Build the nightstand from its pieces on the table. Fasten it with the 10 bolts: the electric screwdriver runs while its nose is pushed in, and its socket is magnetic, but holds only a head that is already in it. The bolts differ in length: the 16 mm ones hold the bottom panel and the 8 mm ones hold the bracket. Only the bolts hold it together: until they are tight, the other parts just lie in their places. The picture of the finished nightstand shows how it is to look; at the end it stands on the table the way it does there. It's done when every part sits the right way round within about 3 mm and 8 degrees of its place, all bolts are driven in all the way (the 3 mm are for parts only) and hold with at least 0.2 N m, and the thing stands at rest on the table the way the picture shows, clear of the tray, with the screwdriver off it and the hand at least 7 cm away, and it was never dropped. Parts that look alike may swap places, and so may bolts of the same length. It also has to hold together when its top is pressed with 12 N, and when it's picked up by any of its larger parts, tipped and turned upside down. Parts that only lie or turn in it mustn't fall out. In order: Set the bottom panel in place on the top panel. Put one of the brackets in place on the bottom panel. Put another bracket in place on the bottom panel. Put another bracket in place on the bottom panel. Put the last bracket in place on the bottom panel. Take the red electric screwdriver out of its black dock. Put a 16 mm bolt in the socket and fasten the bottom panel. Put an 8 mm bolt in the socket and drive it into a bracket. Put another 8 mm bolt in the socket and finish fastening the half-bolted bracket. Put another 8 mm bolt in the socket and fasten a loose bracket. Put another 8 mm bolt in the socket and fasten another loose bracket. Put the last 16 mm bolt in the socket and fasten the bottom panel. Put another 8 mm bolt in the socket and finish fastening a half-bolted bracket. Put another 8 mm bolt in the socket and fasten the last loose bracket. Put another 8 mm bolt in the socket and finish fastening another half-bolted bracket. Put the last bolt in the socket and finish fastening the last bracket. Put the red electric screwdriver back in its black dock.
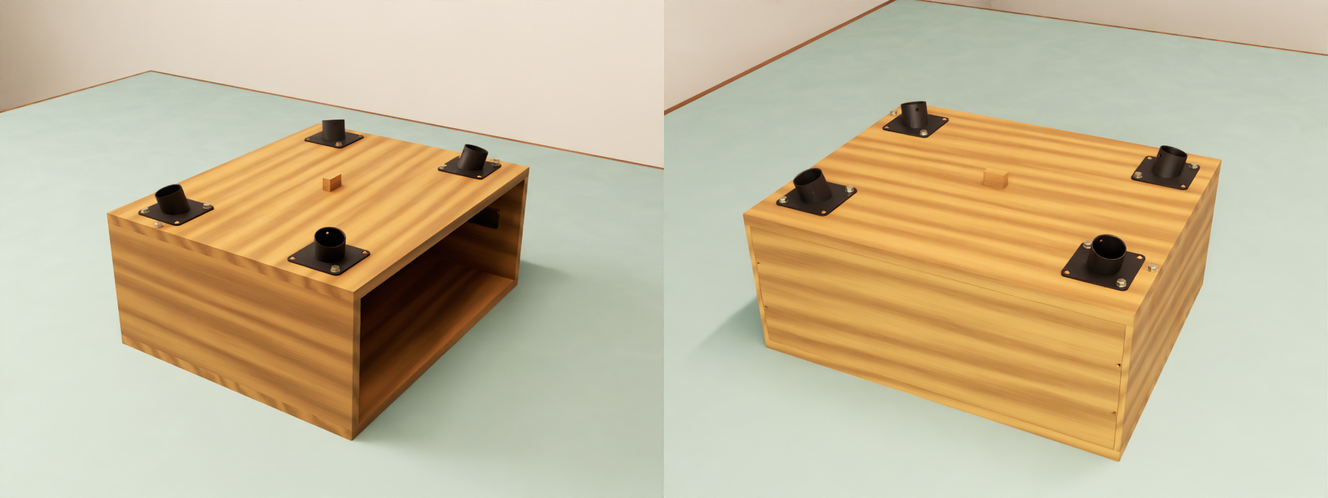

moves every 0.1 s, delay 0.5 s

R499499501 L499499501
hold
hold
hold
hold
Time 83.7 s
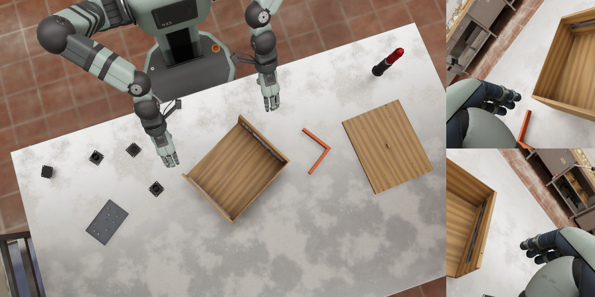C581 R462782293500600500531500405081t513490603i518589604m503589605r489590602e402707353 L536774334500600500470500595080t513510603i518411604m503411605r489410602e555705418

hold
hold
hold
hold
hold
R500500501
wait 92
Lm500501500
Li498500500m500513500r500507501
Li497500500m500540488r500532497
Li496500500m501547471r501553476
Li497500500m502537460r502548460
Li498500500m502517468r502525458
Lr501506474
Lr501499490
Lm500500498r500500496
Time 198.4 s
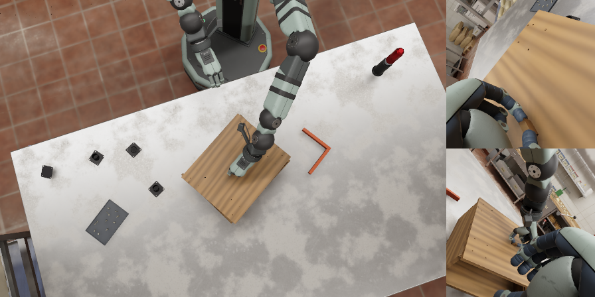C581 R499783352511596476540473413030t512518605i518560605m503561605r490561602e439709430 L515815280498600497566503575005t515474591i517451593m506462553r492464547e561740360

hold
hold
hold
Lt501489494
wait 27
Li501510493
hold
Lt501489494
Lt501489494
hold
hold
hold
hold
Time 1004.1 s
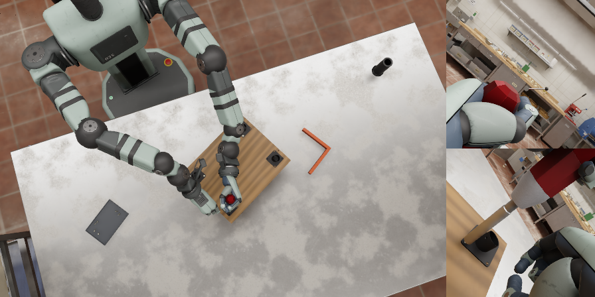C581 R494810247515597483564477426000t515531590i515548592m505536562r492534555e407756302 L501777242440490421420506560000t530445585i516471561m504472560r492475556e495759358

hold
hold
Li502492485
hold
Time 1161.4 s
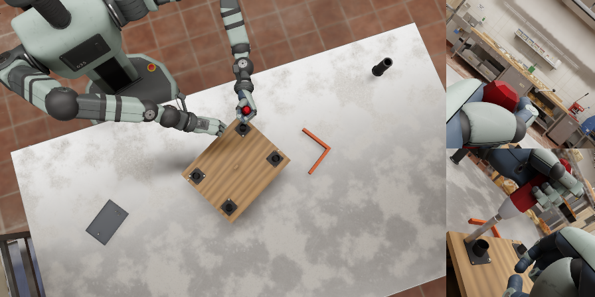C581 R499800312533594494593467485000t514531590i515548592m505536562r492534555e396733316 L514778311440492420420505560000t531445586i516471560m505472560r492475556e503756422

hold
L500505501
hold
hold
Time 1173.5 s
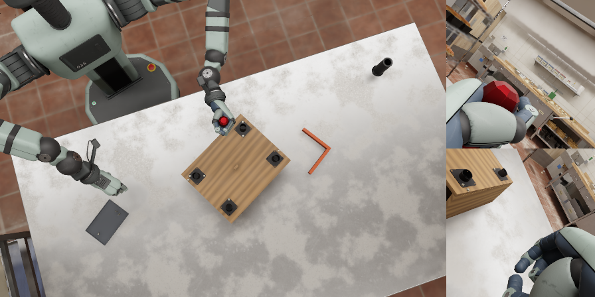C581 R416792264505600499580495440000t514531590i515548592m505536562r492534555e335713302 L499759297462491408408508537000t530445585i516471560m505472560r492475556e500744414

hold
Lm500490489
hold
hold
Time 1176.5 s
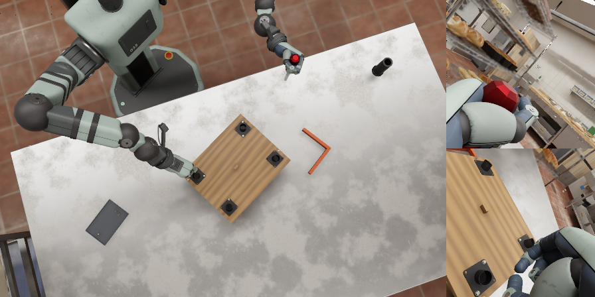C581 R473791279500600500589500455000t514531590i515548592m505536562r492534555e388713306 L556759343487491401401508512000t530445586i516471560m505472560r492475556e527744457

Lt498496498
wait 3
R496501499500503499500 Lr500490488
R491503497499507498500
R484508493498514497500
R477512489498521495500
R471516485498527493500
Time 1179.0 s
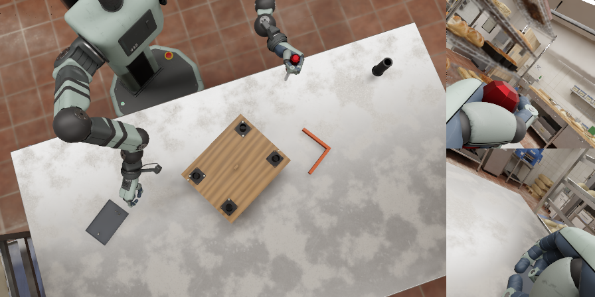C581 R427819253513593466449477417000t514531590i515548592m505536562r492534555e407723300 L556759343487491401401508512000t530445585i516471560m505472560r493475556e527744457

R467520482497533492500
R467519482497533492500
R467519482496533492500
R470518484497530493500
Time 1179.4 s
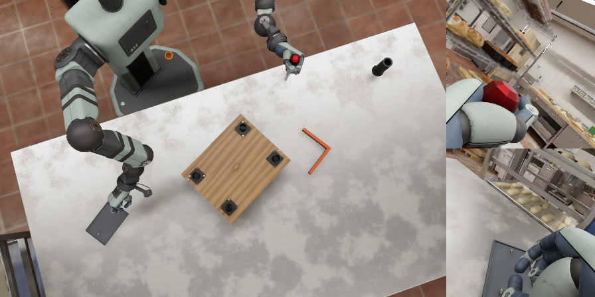C581 R414827245506590458417481448000t514531590i515548592m505536562r492534555e411732295 L556759343487491401401508512000t531445585i516471560m505472560r493475556e527744457

R474515486497526493500
R481511489498520495500
R487507494499513497500 Li502491486
R493503498499506498500 Lt498496498m500490489
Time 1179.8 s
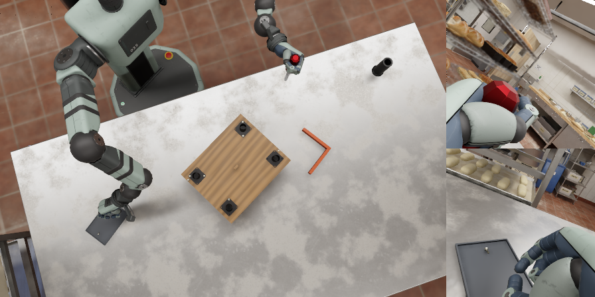C581 R398836236493588453400493501000t514531590i515548592m505536562r492534555e409744290 L556759343487491401401508512000t531445585i516471560m504472560r493475556e527744457

hold
hold
hold
hold
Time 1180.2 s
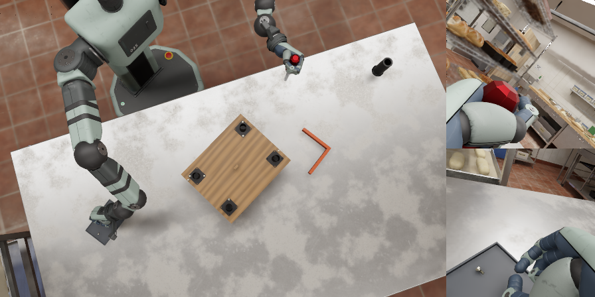C581 R388843230484587454407501536000t514531590i515548592m505536562r492534555e407756286 L556759342487492401401508512000t531445585i516471560m504472560r493475556e527744457

hold
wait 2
Lr499490487
hold
hold
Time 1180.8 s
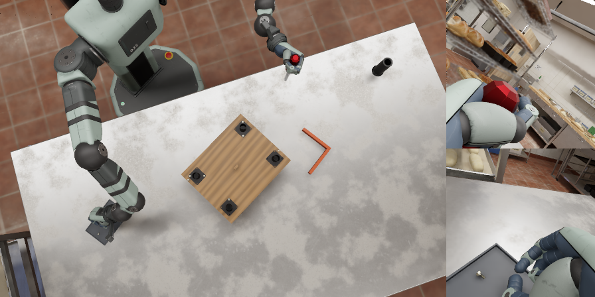C581 R387843230483587454408503539000t514531590i515548592m505536562r492534555e407758286 L556759343487491401401508512000t530445585i516471560m504472560r492475556e527744457

hold
hold
hold
hold
hold
hold
Lm501490489
hold
hold
hold
Lm500490489
Lt497495497
hold
hold
Lm499490489
hold
Lt498496497
hold
hold
hold
Li501491485
Lt498496498
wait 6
Lm500490489
Li502491485
hold
R499500499
R497502496
R495505492500499500500
R494510486500498500500 Lm501490489
R493513484500498500500
R494512488500498500500
R496510493
R498507498
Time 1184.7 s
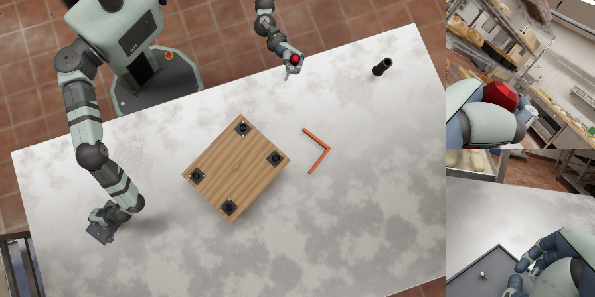C581 R387844229483587454408503539000t514531590i515548592m505536562r492534555e407759286 L556759343487491401401508512000t530445585i516471560m504472560r492475556e527744457

R499505501 Lt499496498
Lm500490489
R499501501
R499500501
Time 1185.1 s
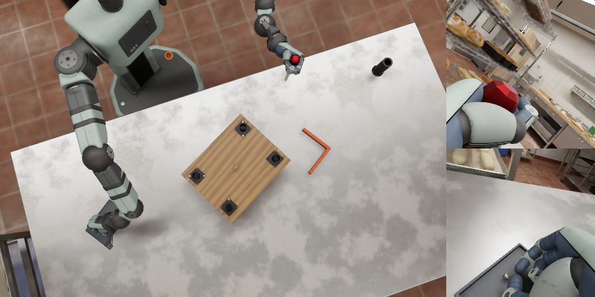C581 R384849223484587454407502536000t514531590i515548592m505536562r492534555e409767286 L556759342487492401401508512000t530445585i516471560m505472560r492475556e527744457

Lm499490489
hold
hold
hold
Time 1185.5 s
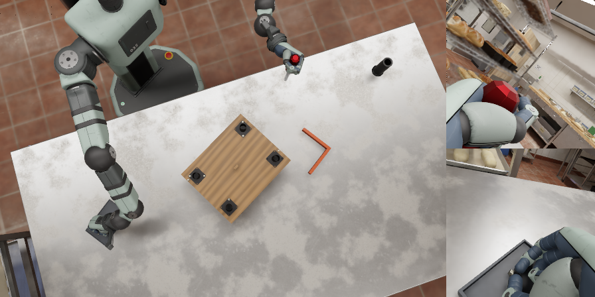C581 R384851222485587454407502536000t514531590i515548592m505536562r492534555e409770286 L556759343487491401401508512000t531445586i516471560m505472560r492475556e527744457

hold
Lt498495497
hold
hold
hold
hold
hold
hold
R499500502
hold
hold
Ri499500501 Li502491486m500490490
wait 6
Lm501490489
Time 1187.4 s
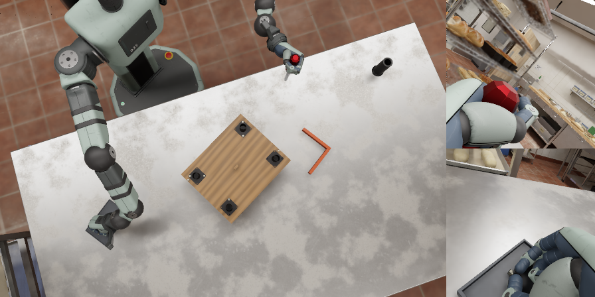C581 R384851222484587454407502536000t514531590i515548592m505536562r492534555e409770286 L556759343487491401401508512000t530445585i516471560m504472560r492475556e527744457

hold
Ri500499500
Rt500504501i500496500 Lm500490489
Ri500495500
hold
Rt500500499i500499500
Rt501502498i501497498m500500499r500500499
Rm500500497r500500497
Rt500503498
Rm500500497 Lm499490489
Rm500500497r500500498
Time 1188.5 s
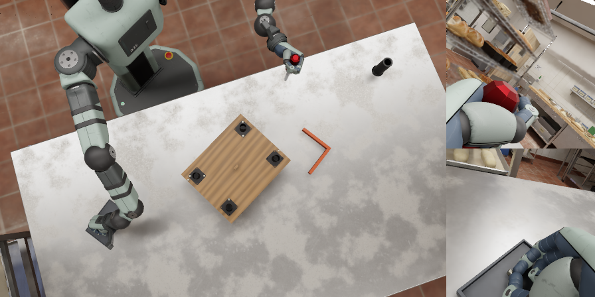C581 R384851222484587454407502536000t515534591i516545592m505536562r492534555e409770286 L556759343487491401401508512000t530445585i516471560m505472560r492475556e527744457

Rr500500498
Rm500500498
Rr500501498
Rm500500499
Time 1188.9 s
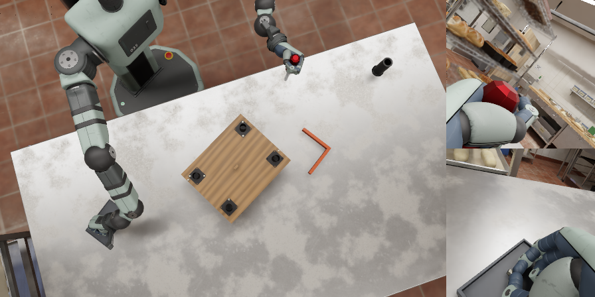C581 R384851222485587454407502536000t515533590i516544592m505537560r492534553e409770286 L556759343487491401401508512000t530445585i516471560m505472560r492475556e527744457

hold
Lm500490489
Rt500503499
hold
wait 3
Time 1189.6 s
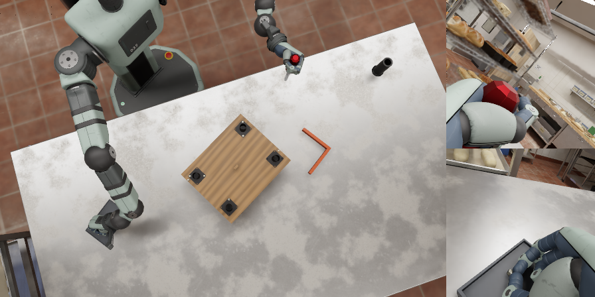C581 R384851222485587454407502536000t515533590i516544592m506537556r492535549e409770286 L556759343487491401401508512000t530445585i516471560m504472560r492475556e527744457

hold
Lr500490488
hold
hold
Li502492485
hold
hold
hold
hold
Lr499490487
hold
hold
Lm501490489
hold
hold
Lm500490489
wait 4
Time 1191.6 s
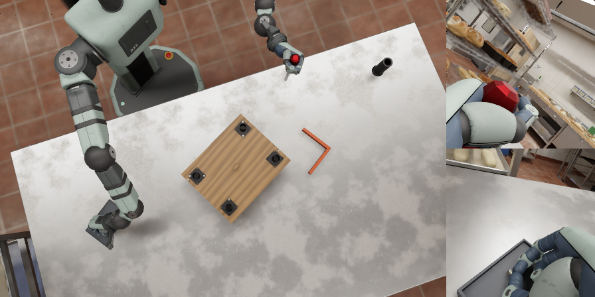C581 R384851222485587454407502536000t515533590i516544592m506537556r492535549e409770286 L556759343487491401401508512000t531445585i517471560m505472560r493475556e527744457

hold
Lm499490489
hold
Ri500497498
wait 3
R499499501
Lm500490489r499490487
R499497501 Li501491485
R499495501 Lt497494497
R499492501
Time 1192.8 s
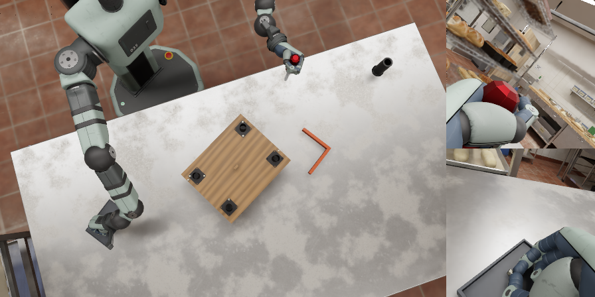C581 R384851222485587454407502536000t515533590i516544592m506537556r492535549e409770286 L556759343487491401401508512000t531445585i517471560m504472560r493475556e527744457

R499489502500499500500
R500487502500496500500 Lt498495497
R500488503501493500500
R501490504501490501500
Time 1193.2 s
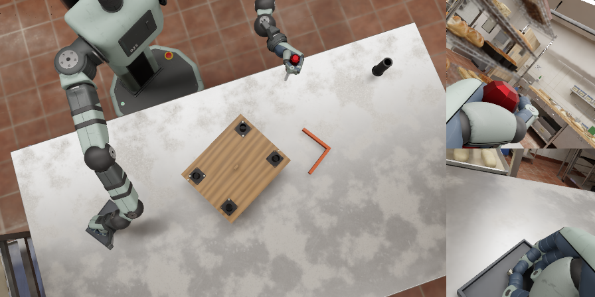C581 R384851222485587454407502536000t515533590i516544592m506537556r492535549e409769286 L556759343487491401401508512000t531445585i517471560m504472560r493475556e527744457

R502493504501487501500
R503497505501484500500
R503499505501482500500 Li502491485
R503499505501481501500
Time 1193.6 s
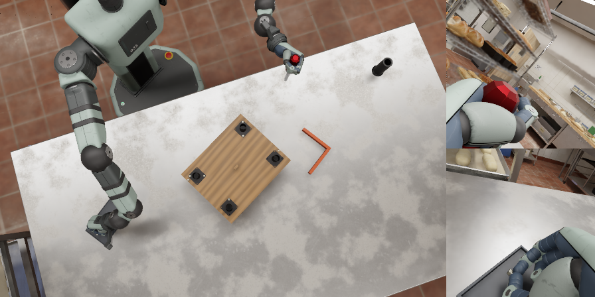C581 R385847222486587454406502533000t515533590i516544592m506537556r492535549e408765285 L556759342487491401401508512000t530445586i516471560m504472560r492475556e527744457

R503499506501481501500
R503499506501481500500
R503499505501482500500
R503499505501482501500
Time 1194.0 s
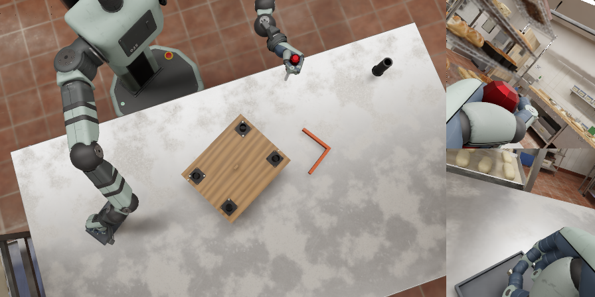C581 R386845224494588453401501515000t515534590i516544592m506537556r492535549e403756285 L556759343487491401401508512000t530445586i516471560m504472560r492475556e527744457

R503500505501481501500
R503499505501481500500
R503499505502482500500
R503499505502482501500 Lm501490489
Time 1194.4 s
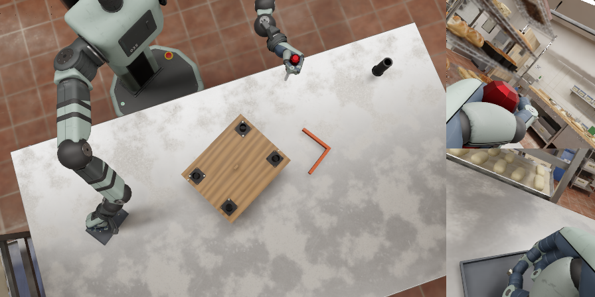C581 R388845226506589455401500487000t515534590i516544592m506537556r492535549e397749286 L556759343487491401401508512000t530445586i516471560m504472560r492475556e527744457

R504500504501482501500 Li503492485
R504501504501482500500
R503503504501484500500 Lm500490489
R502505503501487500500 Lt498496497
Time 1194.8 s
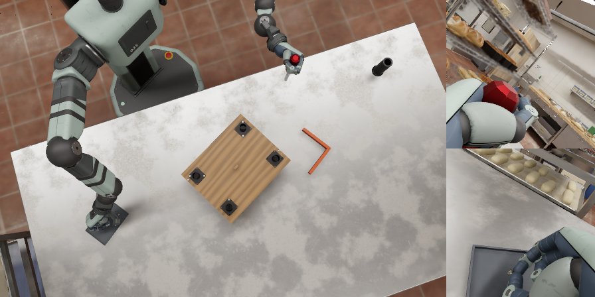C581 R390845228517590459408499460000t515534590i516544592m506537556r492535549e392744287 L556759343487491401401508512000t530445586i516471560m504472560r492475556e527744457

R501507502500491500500
R500509502500494500500 Lt499496497
R500510502
R499508501500499500500 Li502491485
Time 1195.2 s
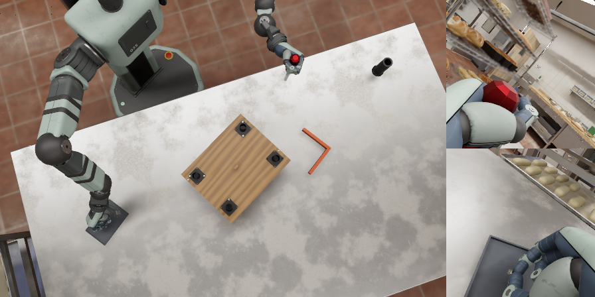C581 R392845230526591467422500437000t515534590i516544592m506537556r492535549e386740288 L556759343487491401401508512000t530445586i517471560m505472560r492475556e527744457

R500505501
R500502501 Lm499490489
hold
R499500501
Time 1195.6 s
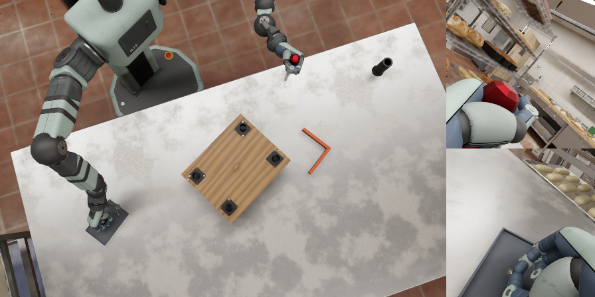C581 R393848231530591472432500426000t515534590i516544592m506537556r492535549e384741287 L556759343487491401401508512000t531445585i517471560m505472560r492475556e527744457

Li501491485
hold
hold
hold
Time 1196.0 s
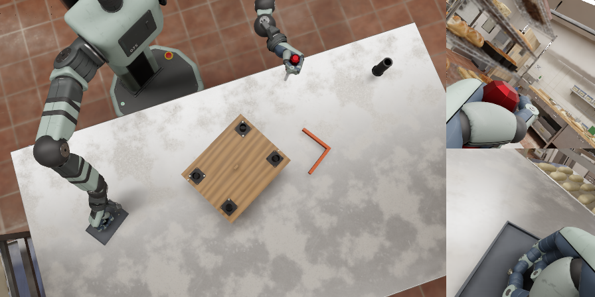C581 R393851231530591473433500426000t515534590i516544592m506537556r492535549e385744287 L556759342487491401401508512000t531445585i517471560m505472560r493475556e527744457

Lt498496498
Lm500490489
hold
hold
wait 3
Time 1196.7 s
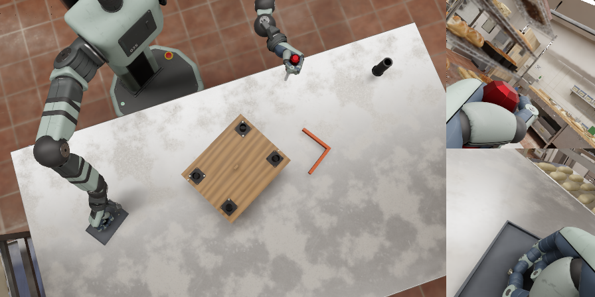C581 R393851231530591473433500426000t515534590i516544591m506537556r492535549e385744287 L556759343487491401401508512000t531445585i516471560m504472560r492475556e527744457

Lt498495498
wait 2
Ri500498499
Rt500501500i500499500
Rt500499500i500501500
hold
Rt500498500i500502500 Li502491486
Rt500497500i499504500m500500502r500500502 Lt497495496
Rt500496500i499505500m500500504r500499503
Rm500500504r500499504 Lm501490489
Rm500500504r500499504
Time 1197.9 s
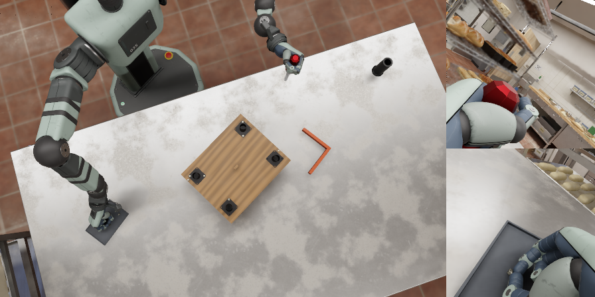C581 R393851231530591473433500426000t515534590i516544592m506537556r492535549e385744287 L556759343487491401401508512000t531445586i516471560m504472560r492475556e527744457

Rt500499500m500500502
Rm500500502 Lm500490489
Lt498496498
hold
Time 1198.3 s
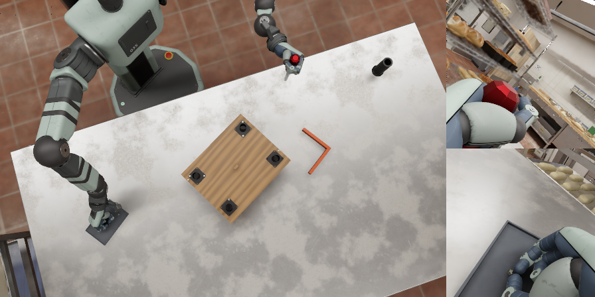C581 R393851231530591473433500426000t515531590i515548592m506536558r492535551e385744287 L556759343487491401401508512000t530445585i516471560m504472560r492475556e527744457

Rr500500501
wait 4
Lm499490489
hold
Lt499496498
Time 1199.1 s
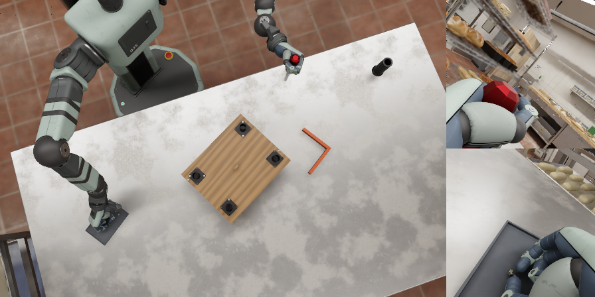C581 R393851231530591473433500426002t514529590i515550592m506536562r492534556e385744287 L556759343487491401401508512000t530445585i516471560m504472560r492475556e527744457

hold
hold
hold
Lm500490489
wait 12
Lt498496498
hold
hold
Lm501490489
hold
hold
Li502492485m500490489
hold
hold
hold
Lt498496497
hold
hold
Lm499490489
hold
hold
hold
hold
hold
Lm500490489
Lt498496498
hold
hold
hold
hold
hold
hold
hold
hold
hold
hold
Lr500490488
hold
hold
hold
Lm501490489
hold
hold
Lt498495498m500490489
hold
Lr499490487
Lt498495497
hold
hold
Li501491486m499490489
hold
hold
hold
hold
hold
hold
Lm500490489
hold
hold
hold
Li502491486
Lt498495496
R500498501
R500497501 Lr499490487
R500495501
R500491501t500503499i500497499m500500499r500500499
R504487500500498500500i501497499m500500497r500500497 Lt498496498
R512484498500496499500
R523484496500494499500t500502499i500498499m500500497
R534486494500491498500t500502499m500500497r500500498
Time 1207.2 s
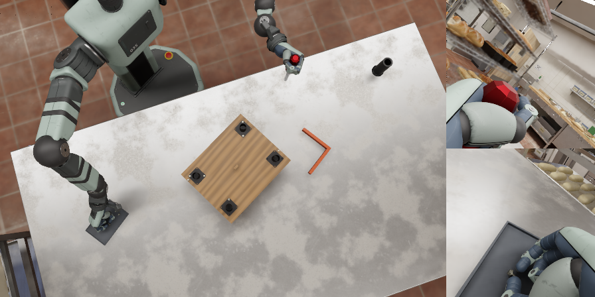C581 R393851231530591473433500426002t514529590i515550592m506536562r492534556e385744287 L556759342487491401401508512000t530445585i516471560m504472560r493475556e527744457

R542488492500489498500r500500498
R547488491499488498500t500499501i500501501m500500504r500500503
R549489491499487498500 Lm501490489
R548489490500487497500 Lt498496498
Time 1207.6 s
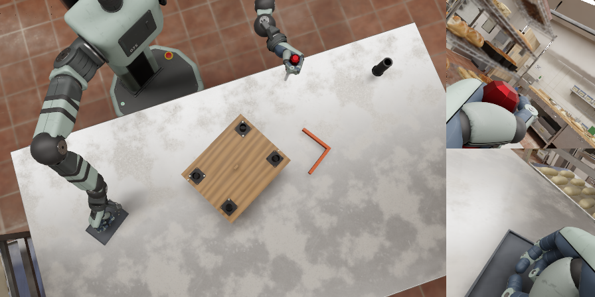C581 R396846230531591473435500424000t515531590i516548591m506536560r492534553e384740288 L556759343487491401401508512000t530445585i516471560m504472560r493475556e527744457

R548489490500487497500t500499501
R547489490499487497500 Lm500490489
R545490491499487498500
R541490492500489498500
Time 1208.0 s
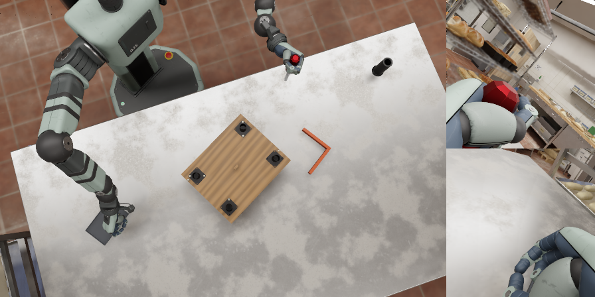C581 R411841227536590478445501416000t515533589i516547590m506536557r492534552e391737289 L556759343487491401401508512000t530445585i516471560m504472560r493475556e527744457

R532492494500491498500
R521494496499494498500
R511496498499497499500 Li502492485
R505497500
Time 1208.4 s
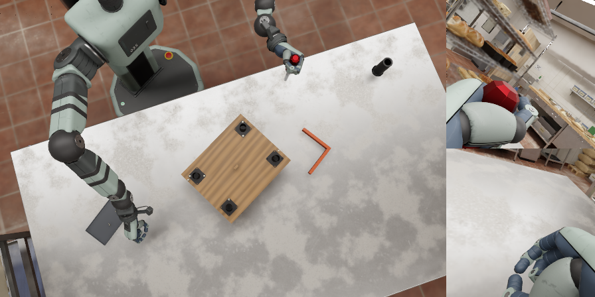C581 R434837222544589486465502406000t514531590i516548591m506536562r492534555e398738289 L556759343487491401401508512000t530445585i516471560m505472560r493475556e527744457

hold
Lm499490489
hold
hold
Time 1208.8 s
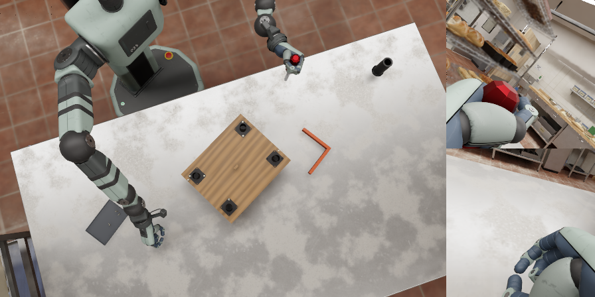C581 R448834220547588492477503403000t514531591i516548591m506536562r492534555e404741289 L556759343487491401401508512000t530445585i516471560m505472560r493475556e527744457

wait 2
Lt499496498 B501502495
B502508484
Lm500490489 B504515469
B507522455
B509528444
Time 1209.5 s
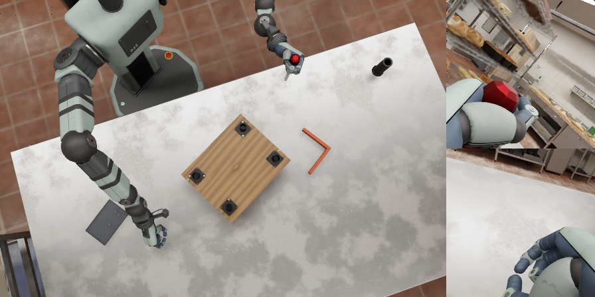C581 R451833219548587492479502402000t514531591i516548591m506536562r492534555e404741289 L556759343487491401401508512000t530445585i516471560m504472560r492475556e527744457

B510532435
B511534429
R499499501 B512535426
B512535427
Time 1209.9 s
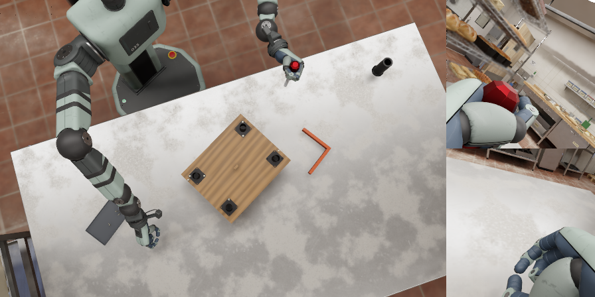C581 R442833219547587489473503404000t514531591i516548591m506536562r492534555e402741292 L555759336481492402402508519000t531445586i516471560m504472560r493475556e532744453

B512533431
B510529439
B508525449
B506519461
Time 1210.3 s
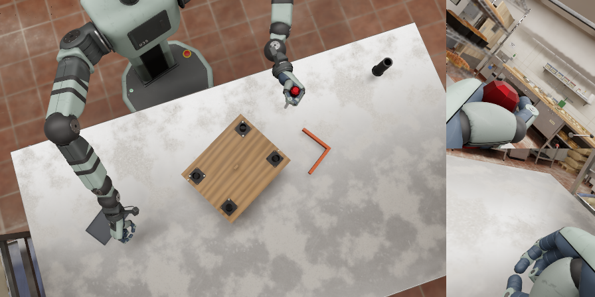C581 R418833224544587480454502411000t514531591i516548591m506536562r492534555e392741302 L551759316462491408408508537000t531445586i516471560m504472560r493475556e551744436

B504512475
B501505489
hold
Lt498496497m501490489
